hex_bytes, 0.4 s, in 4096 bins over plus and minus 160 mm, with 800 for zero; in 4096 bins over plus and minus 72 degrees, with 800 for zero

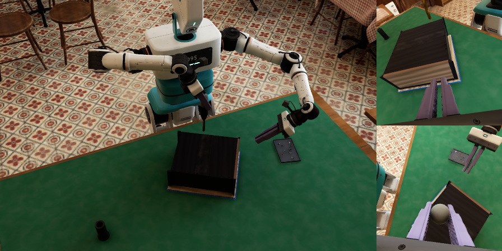R 57 1056 1174, 39 91 15, 37 -1 -93, 34. L 298 1247 1142, -77 64 -3, 11 18 98, 9. Base. Camera 2160, -1 71 70, 100 2 0

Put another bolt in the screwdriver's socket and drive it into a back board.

5E251B850800800800FE553B92556974B5A98E3ECC800800800
